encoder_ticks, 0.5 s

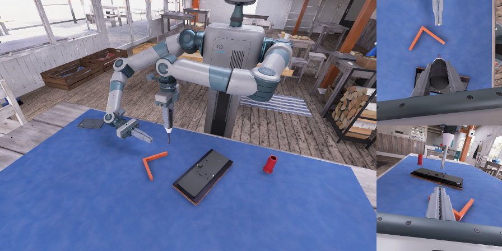R joints 31 66 -67 83 -12 62 -125, 503 -313 90, 17 97 -15, 99 -17 3, 2. L joints 87 -8 -84 82 -94 95 -3, 525 -194 247, 1 0 -100, -100 6 -1, 32. Torso joints 738. Base. Camera 1121 57 726, -77 -20 -61, -29 96 4
2403,2797,1291,2991,1916,2752,623,2,3043,1954,1087,2986,982,3132,2011,32,738,0,0,2048

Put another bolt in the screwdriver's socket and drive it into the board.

2390,2707,1301,3015,1960,2702,609,5,3044,1953,1087,2986,982,3132,2012,22,738,0,0,2048
